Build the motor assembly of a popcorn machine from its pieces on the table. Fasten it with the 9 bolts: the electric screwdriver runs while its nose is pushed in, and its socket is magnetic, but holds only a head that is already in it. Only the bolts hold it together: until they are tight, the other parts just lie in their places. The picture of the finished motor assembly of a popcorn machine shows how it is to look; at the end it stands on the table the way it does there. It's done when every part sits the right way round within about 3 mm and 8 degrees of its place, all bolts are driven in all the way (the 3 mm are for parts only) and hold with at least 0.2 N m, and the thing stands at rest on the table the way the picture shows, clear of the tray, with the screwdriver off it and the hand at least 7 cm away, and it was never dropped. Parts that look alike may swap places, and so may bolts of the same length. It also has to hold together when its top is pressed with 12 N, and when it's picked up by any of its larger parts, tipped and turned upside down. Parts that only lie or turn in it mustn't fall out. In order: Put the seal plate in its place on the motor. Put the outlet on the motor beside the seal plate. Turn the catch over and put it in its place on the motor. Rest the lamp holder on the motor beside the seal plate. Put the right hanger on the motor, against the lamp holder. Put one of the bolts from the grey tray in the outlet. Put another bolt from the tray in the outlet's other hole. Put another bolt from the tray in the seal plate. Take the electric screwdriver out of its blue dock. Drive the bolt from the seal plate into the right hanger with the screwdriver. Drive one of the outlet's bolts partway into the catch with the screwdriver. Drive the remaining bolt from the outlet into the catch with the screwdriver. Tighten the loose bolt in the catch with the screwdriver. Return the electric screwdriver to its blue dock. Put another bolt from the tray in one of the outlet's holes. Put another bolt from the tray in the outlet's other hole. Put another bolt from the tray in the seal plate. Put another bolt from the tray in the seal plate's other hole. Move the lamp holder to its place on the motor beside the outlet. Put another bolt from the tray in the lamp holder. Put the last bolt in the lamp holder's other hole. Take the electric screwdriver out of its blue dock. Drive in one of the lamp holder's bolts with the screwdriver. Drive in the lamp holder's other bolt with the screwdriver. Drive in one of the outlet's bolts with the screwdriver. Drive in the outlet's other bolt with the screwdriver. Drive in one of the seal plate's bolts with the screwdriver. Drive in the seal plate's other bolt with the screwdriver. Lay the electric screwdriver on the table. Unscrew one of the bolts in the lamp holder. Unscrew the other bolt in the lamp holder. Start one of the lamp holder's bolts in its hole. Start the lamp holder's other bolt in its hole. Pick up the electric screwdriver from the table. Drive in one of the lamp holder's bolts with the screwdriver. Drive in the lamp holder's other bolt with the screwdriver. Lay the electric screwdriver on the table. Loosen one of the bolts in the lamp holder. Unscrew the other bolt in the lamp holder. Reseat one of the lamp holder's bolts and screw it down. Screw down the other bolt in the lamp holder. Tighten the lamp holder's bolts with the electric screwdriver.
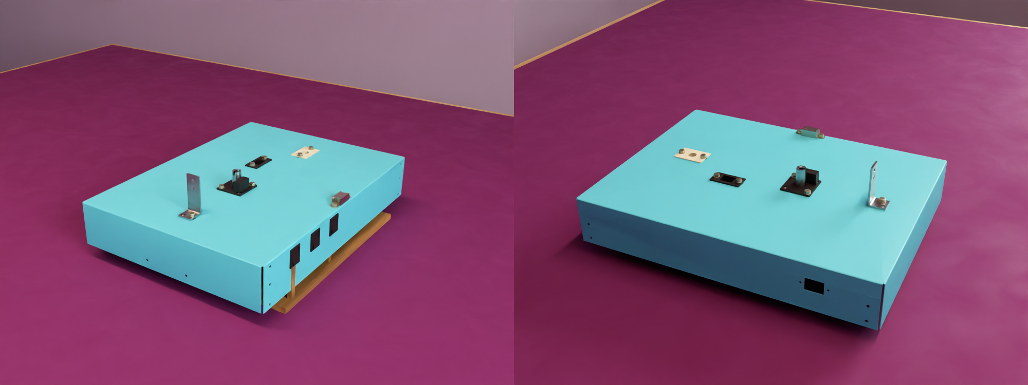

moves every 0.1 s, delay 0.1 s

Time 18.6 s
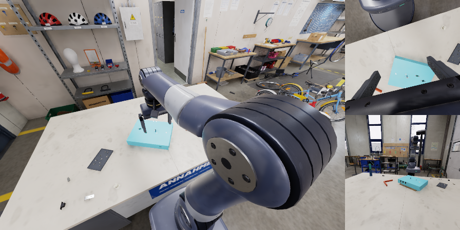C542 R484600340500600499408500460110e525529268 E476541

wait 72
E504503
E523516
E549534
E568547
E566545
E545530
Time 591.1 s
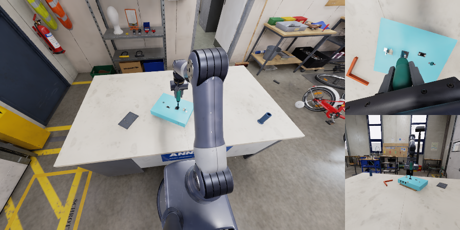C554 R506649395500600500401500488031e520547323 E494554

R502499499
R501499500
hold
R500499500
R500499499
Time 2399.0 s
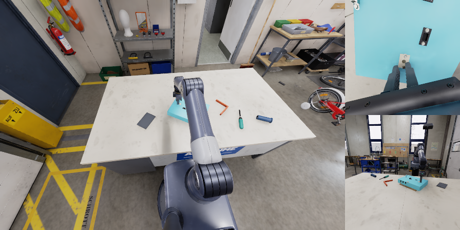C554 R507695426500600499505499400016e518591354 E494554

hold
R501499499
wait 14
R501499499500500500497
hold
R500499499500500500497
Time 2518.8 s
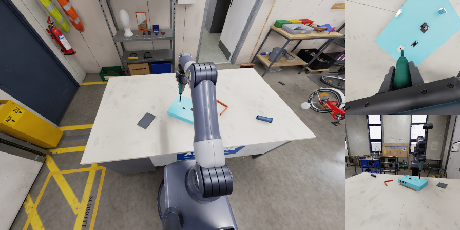C554 R515650421496600497558500418031e526566342 E494554

R487493505500499500500
R483505507
R490511504
R497508501
R500503499
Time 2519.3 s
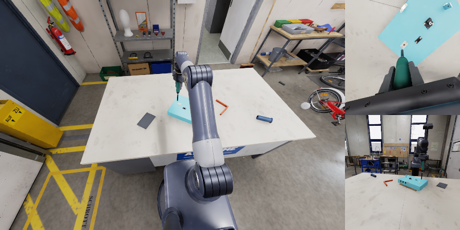C554 R510651424496600497558500419031e523569344 E494554

hold
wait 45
R500499499
R501501499
R503503500
R504504500
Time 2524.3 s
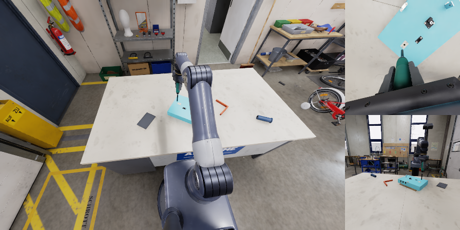C554 R506653426496600497559500419031e520572346 E494554

R504504499
R503504499
R502503499
R502504499
R503504499
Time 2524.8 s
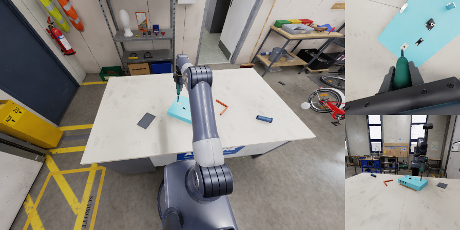C554 R507656426496600497559500419031e520572347 E494554

R503504499
R501502499
hold
hold
R501498499
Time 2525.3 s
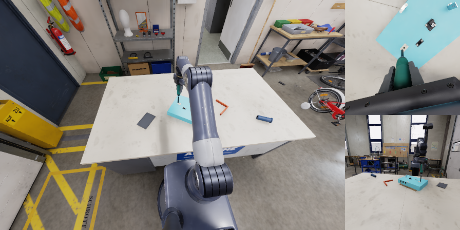C554 R512657424496600497559500419031e524571345 E494554

hold
hold
hold
hold
hold
hold
hold
hold
hold
hold
hold
hold
hold
R500499499
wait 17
R500499500
hold
R500499499
R500499498
R500500498
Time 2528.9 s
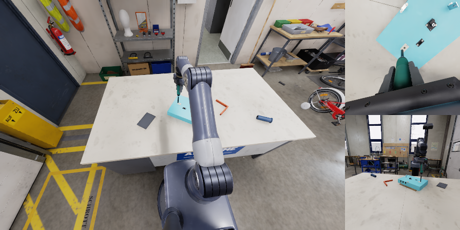C554 R511657424496600497559500419031e524572345 E494554

R501500499
hold
R501499499
R501498499
R501499499
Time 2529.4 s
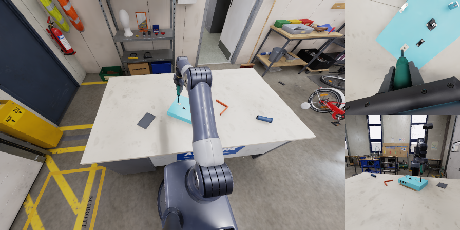C554 R511658424496600497559500419031e524572345 E494554

hold
R501500499
hold
R501498499
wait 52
R500500499500500499500
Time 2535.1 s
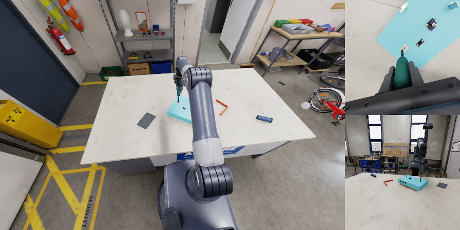C554 R512658424496600497559500419031e524572345 E494554

R500502499
R501505499
hold
hold
hold
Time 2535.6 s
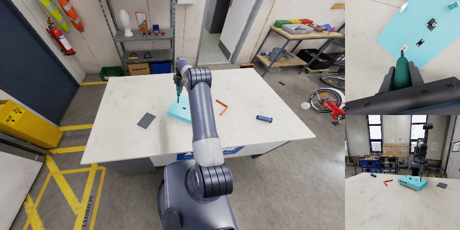C554 R508660426496600497559500419031e520574348 E494554

R501504499
hold
hold
R501504499
hold
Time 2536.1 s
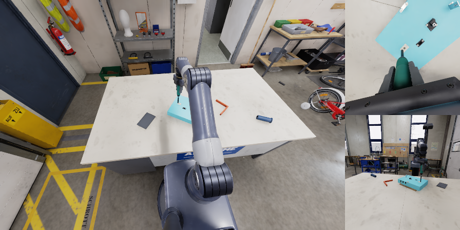C554 R508660426496600497559500419031e520575348 E494554

hold
hold
R501504499
hold
hold
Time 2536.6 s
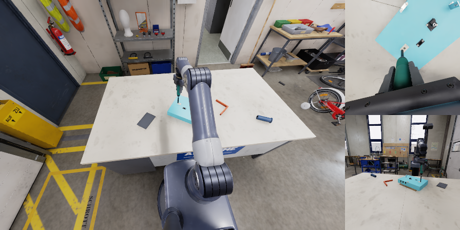C554 R508660426496600497559500419031e520575348 E494554

R501504498
hold
R501504499
hold
hold
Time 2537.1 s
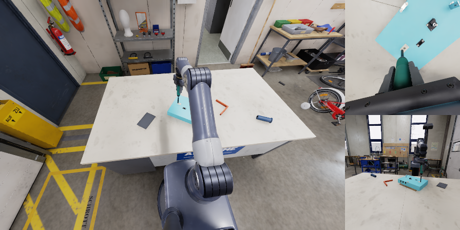C554 R508661426496600497559500419031e520575348 E494554

hold
hold
R501504499
hold
hold
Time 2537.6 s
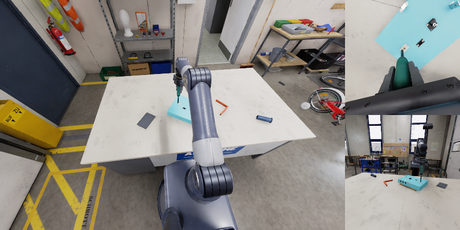C554 R508661426496600497559500419031e520575348 E494554

R501504499
hold
hold
R501504498
hold
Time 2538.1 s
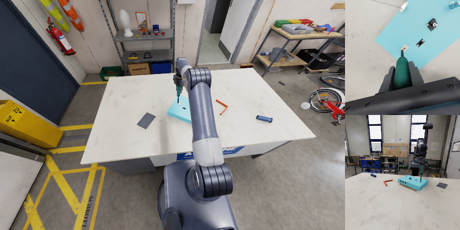C554 R508661426496600497559500419031e520575348 E494554

R501504499
hold
hold
hold
R501505499
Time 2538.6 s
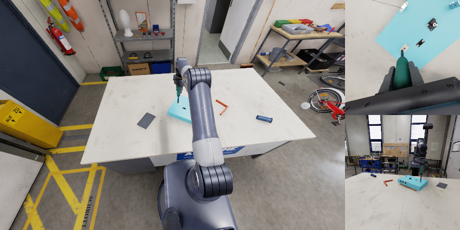C554 R508661426496600497559500419031e520575348 E494554

hold
R501504499
hold
hold
hold
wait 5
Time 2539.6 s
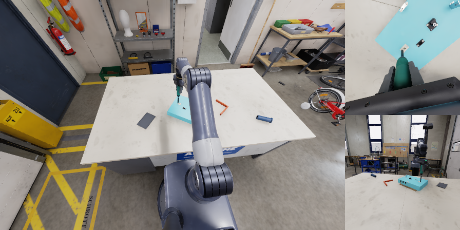C554 R508661426496600497559500419031e520575348 E494554

hold
hold
hold
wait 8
R501500499
R500495499
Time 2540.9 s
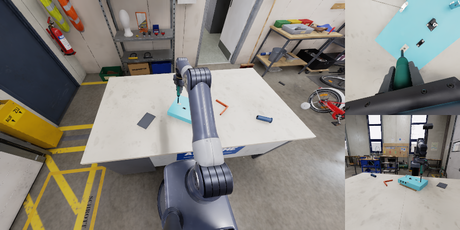C554 R508661426496600497559500419031e520575348 E494554

R500490499
R499484499
R496480498
R494484497
R496491498
